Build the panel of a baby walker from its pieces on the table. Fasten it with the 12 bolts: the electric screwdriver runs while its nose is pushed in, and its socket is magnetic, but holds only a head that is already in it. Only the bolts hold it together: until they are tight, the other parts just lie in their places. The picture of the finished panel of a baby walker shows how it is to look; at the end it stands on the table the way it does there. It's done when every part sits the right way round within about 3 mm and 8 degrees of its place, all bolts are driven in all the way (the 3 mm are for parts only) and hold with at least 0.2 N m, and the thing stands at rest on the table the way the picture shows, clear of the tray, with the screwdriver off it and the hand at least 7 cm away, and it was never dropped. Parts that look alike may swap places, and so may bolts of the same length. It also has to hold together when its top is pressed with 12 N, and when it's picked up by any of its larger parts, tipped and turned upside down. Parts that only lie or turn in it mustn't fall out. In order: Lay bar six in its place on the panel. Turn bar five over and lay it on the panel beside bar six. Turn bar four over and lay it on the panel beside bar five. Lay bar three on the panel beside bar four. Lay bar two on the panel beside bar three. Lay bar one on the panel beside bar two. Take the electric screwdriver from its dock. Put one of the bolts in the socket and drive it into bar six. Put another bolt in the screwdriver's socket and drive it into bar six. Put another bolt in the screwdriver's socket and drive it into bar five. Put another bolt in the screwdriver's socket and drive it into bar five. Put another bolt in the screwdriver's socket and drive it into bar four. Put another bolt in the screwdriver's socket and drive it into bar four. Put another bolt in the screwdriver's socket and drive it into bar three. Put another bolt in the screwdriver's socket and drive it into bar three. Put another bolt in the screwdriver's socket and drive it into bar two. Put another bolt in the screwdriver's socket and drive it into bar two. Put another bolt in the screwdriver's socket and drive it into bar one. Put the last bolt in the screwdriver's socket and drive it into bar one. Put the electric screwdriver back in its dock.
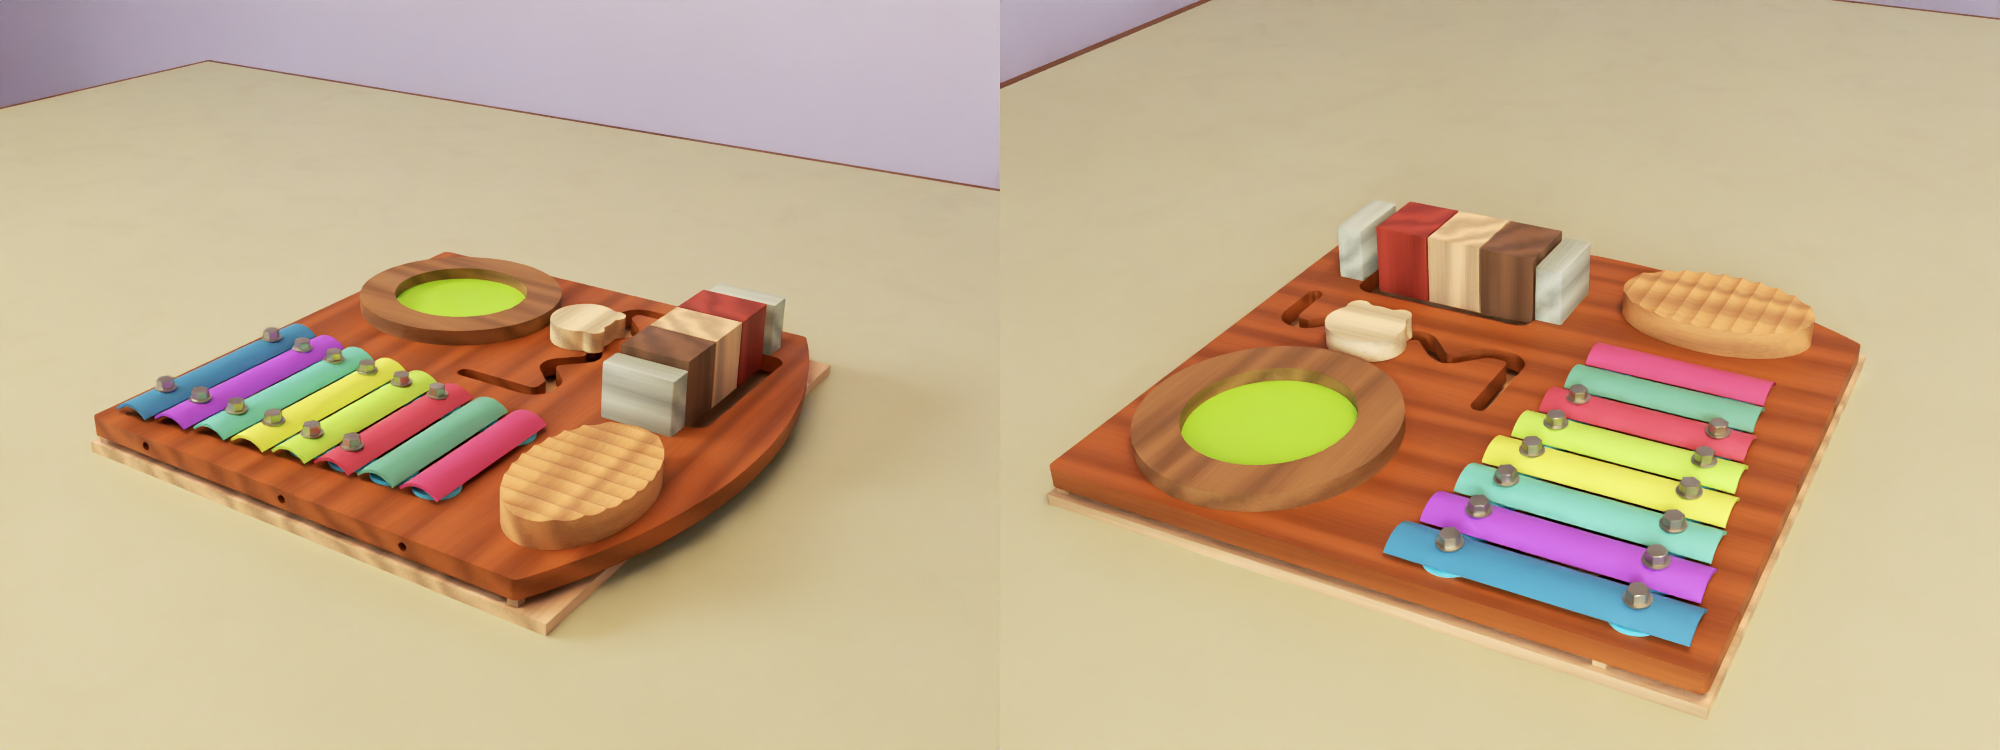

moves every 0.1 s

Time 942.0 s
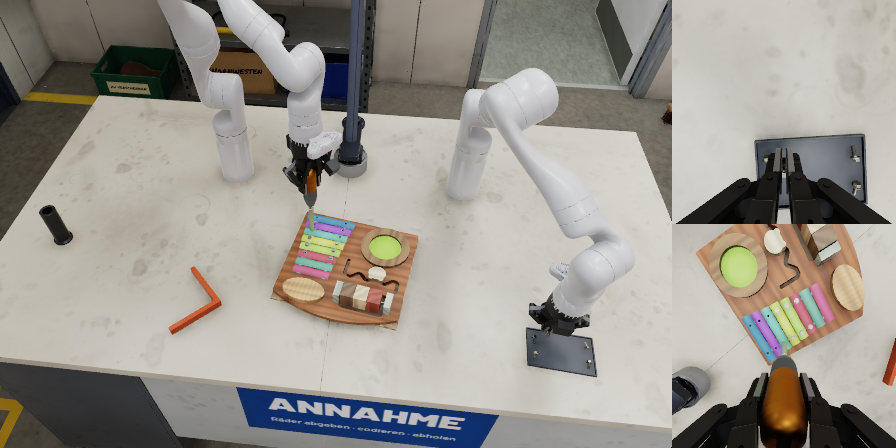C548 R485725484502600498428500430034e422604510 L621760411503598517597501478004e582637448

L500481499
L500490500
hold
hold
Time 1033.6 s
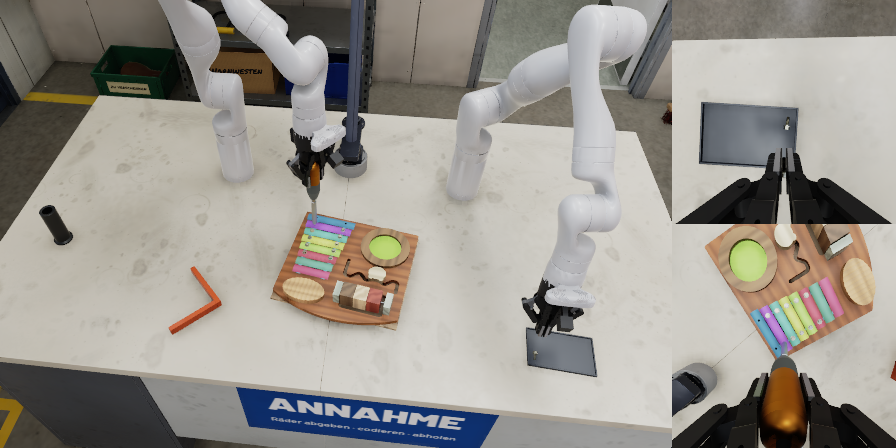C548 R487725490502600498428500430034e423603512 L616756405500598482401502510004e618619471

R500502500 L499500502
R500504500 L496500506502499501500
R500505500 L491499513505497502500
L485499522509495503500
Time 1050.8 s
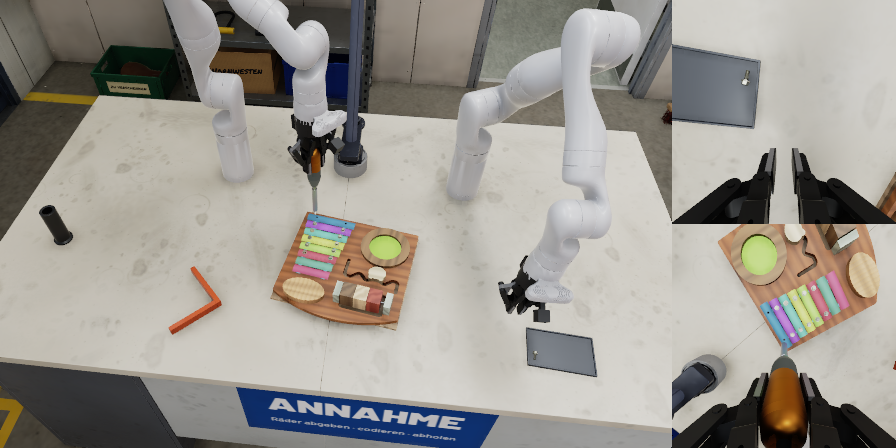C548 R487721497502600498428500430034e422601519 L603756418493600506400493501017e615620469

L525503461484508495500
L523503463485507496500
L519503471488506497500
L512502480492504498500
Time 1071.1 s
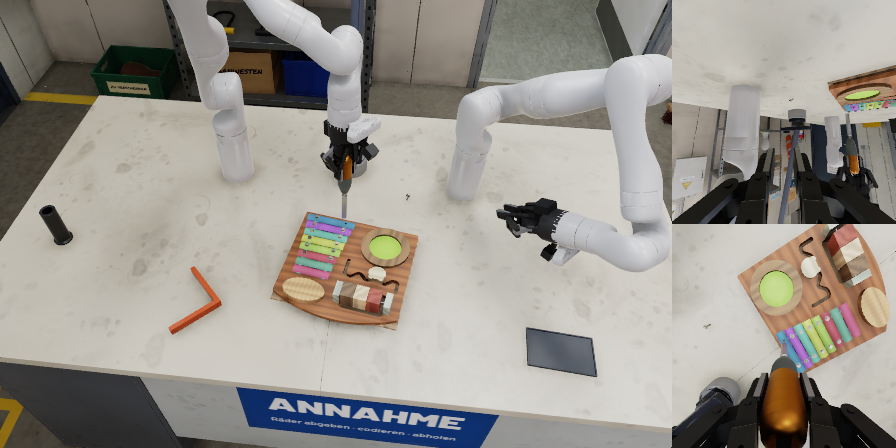C548 R506721491503600497428500431034e434607502 L603733470444541572422502437020e638637462

hold
hold
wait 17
R501500499
R503502498
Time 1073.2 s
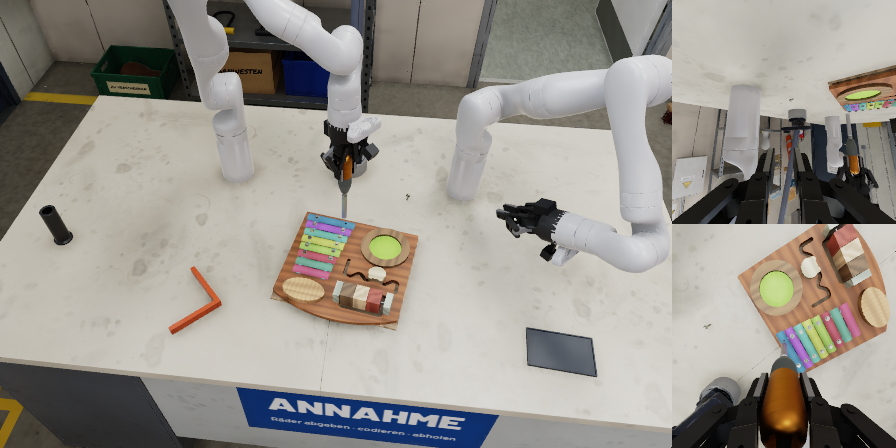C548 R506721491503600497428500431034e434607502 L603733470444541572422502438020e638637462

R503503498
R502503498
R501502499
hold
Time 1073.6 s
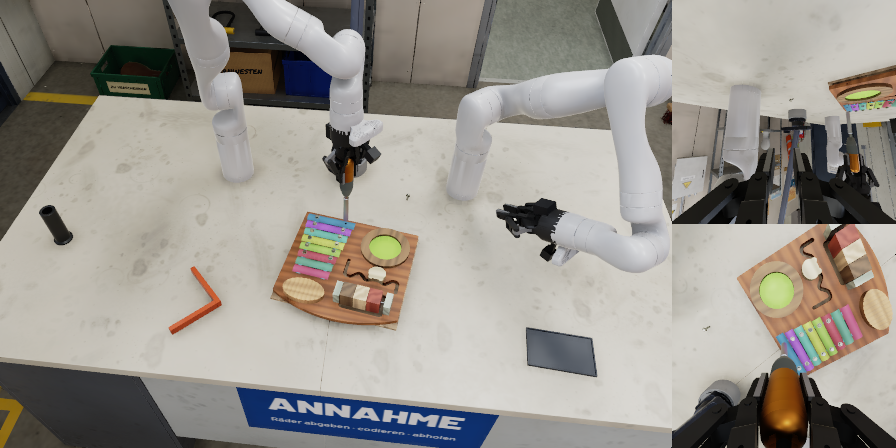C548 R507723490503600497428500431034e435608500 L603733470444541572422502438020e638637462

R500501500
hold
R500501500
R500502500
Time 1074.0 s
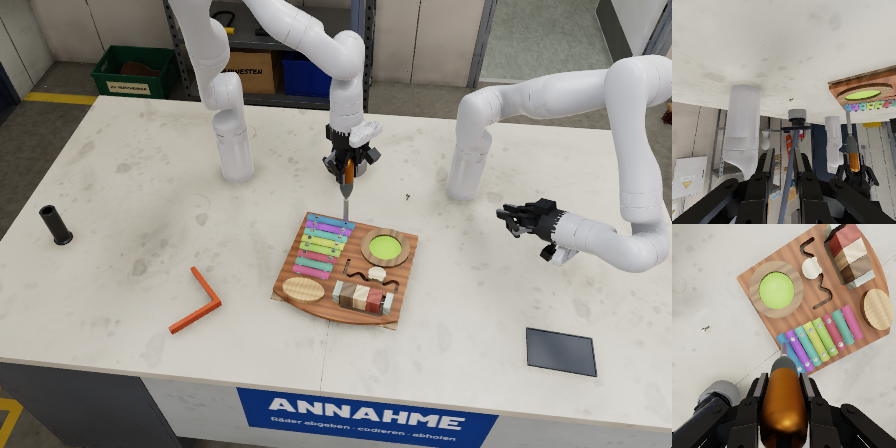C548 R507723490503600497428500431034e435608500 L603733470444541572422502438020e638637462

R500503500
R500503500
R500502500
R500502500
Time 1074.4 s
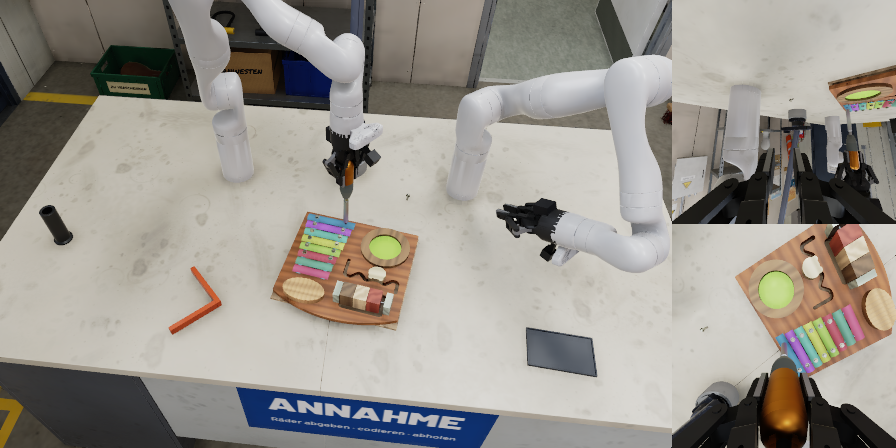C548 R507725490503600497428500431034e436609499 L603733470444541572422502438020e638637462

R500501500
R500501501
hold
hold
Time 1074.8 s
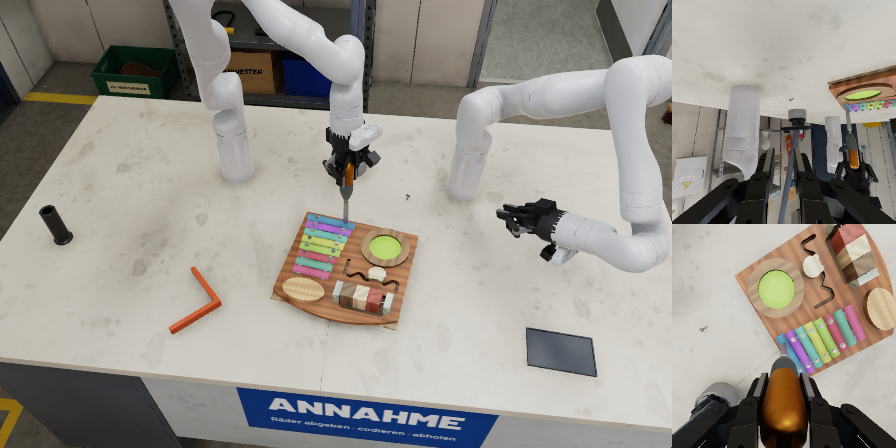C548 R507726490503600497428500431034e436609499 L603733470444541572422502438020e638637462

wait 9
R500501500
R500503500
R500504500
hold
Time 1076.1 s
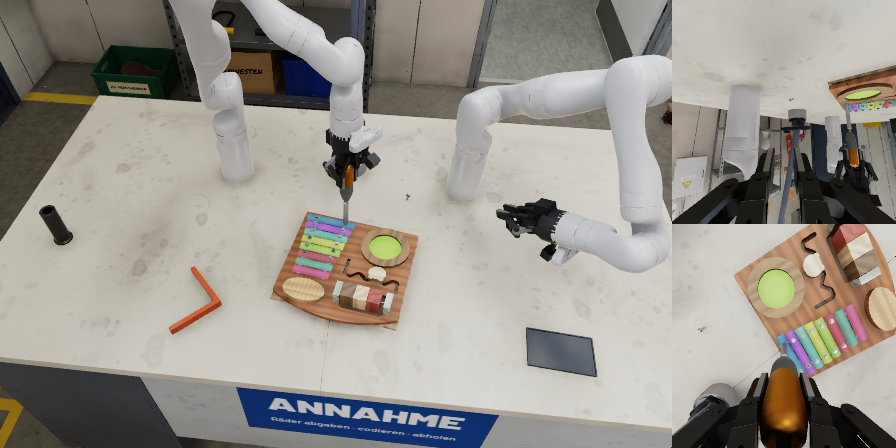C548 R507727490503600497428500431034e437609498 L603733470444541572422502438020e638637462

hold
R500500500
R500501500
hold
hold
hold
R500502500
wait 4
R500502500
hold
hold
R499502500
Re499502495
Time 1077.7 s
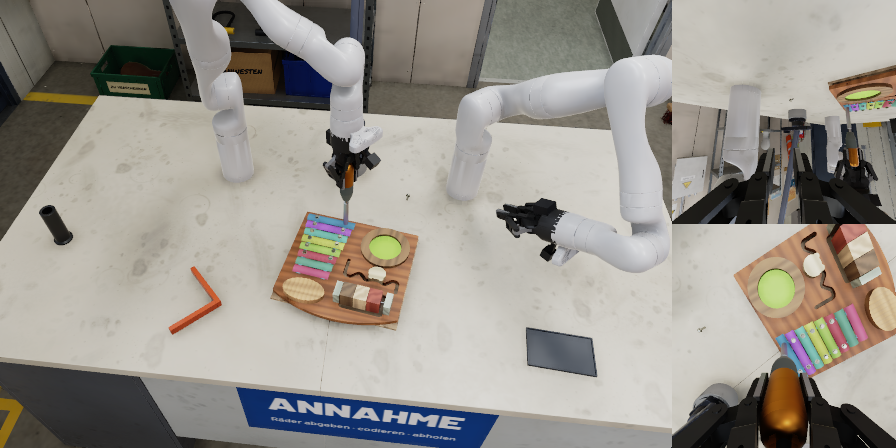C548 R507727490503600497428500431034e437609498 L603733470444541572422502438020e638637462

R500503500
hold
hold
hold
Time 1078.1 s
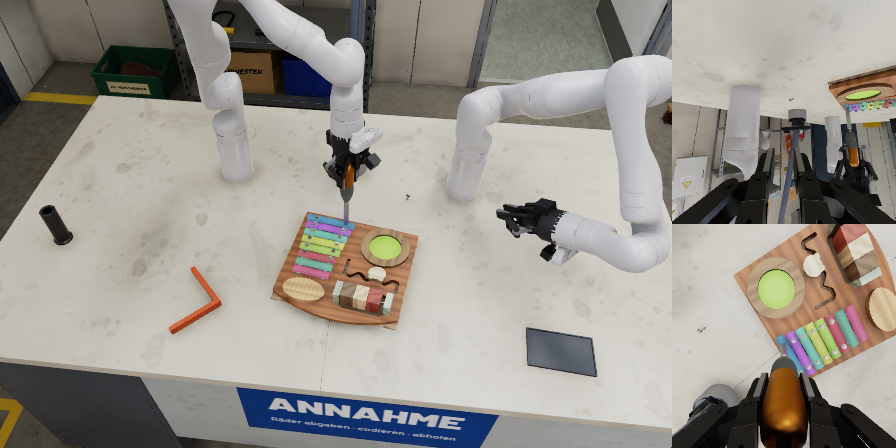C548 R508727490503600497428500431034e437610497 L603733470444541572422502438020e638637462

R499503500
hold
hold
R500503501
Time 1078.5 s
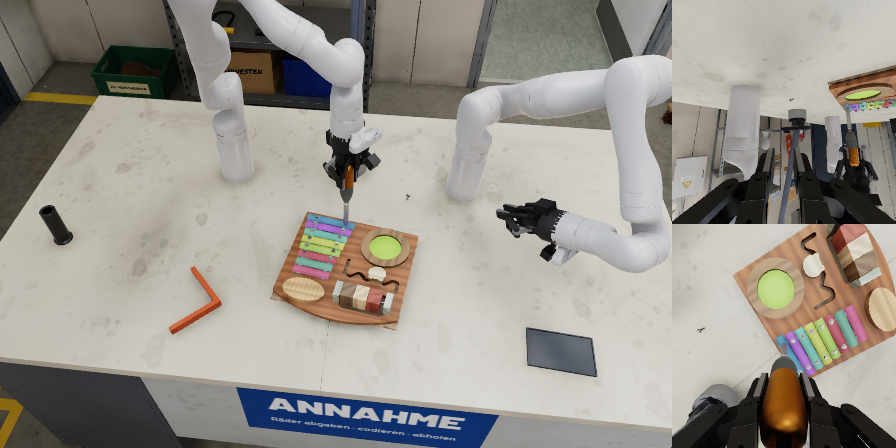C548 R507727490503600497428500431034e437610497 L603733470444541572422502438020e638637462

hold
hold
hold
hold
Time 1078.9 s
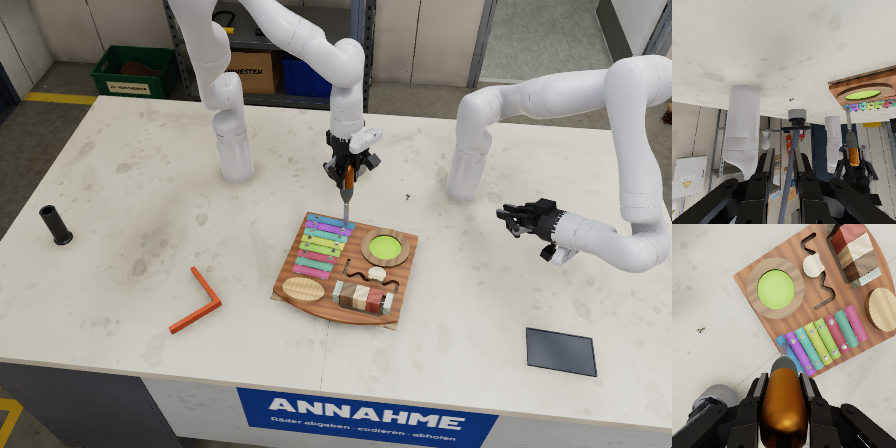C548 R507727490503600497428500431034e437610497 L603733470444541572422502438020e638637462

hold
hold
hold
hold
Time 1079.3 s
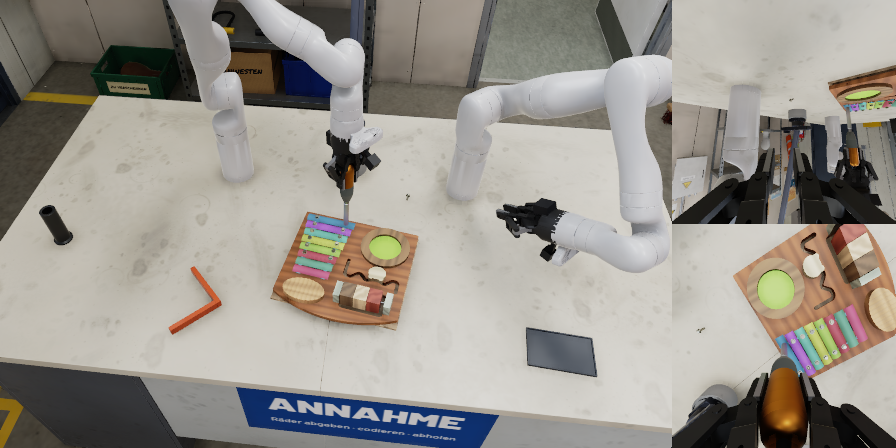C548 R507727490503600497428500431034e437610497 L603733470444541572422502438020e638637462

hold
hold
hold
hold
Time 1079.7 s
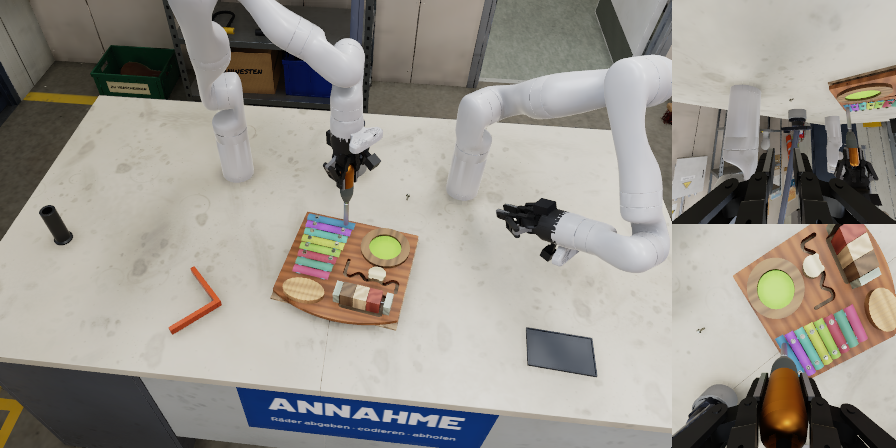C548 R507727490503600497428500431034e437610497 L603733470444541572422502438020e638637462

R499501501
R500497501
R500490501
R499483500
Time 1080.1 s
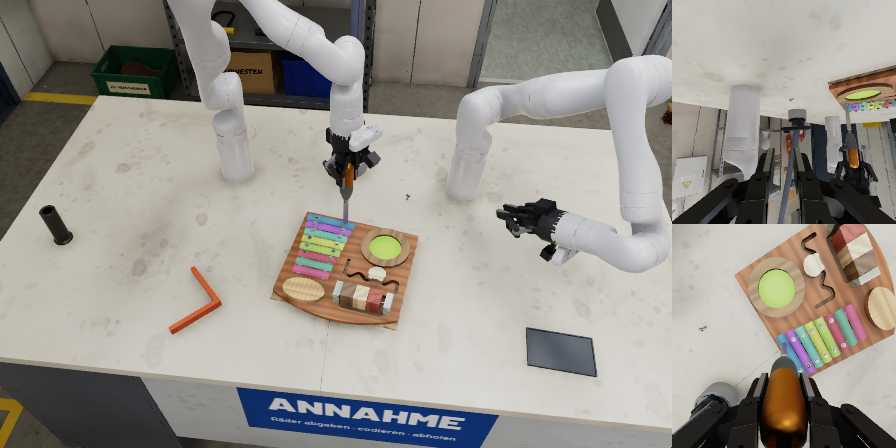C548 R507725490503600497428500431034e436609498 L603733470444541572422502438020e638637462

R500474499
R500472499
R501474500
R500482500
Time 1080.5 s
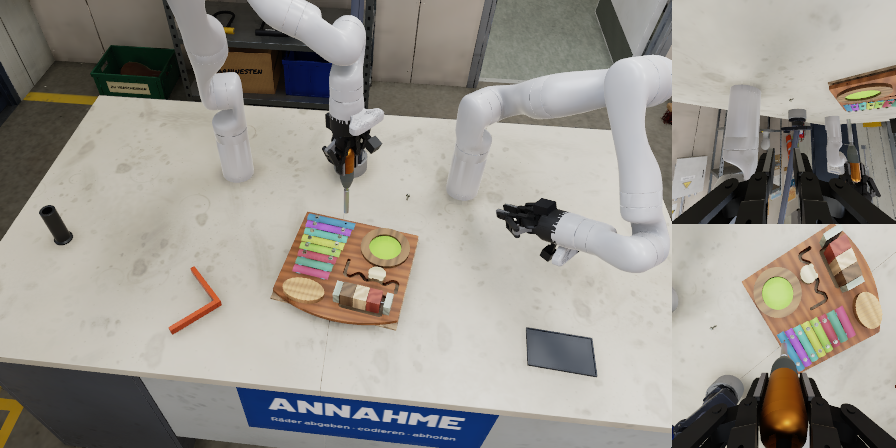C548 R507714490503600497428500431034e433607503 L603733470444541572422502438020e638637462

R500490500
hold
R500498501
hold
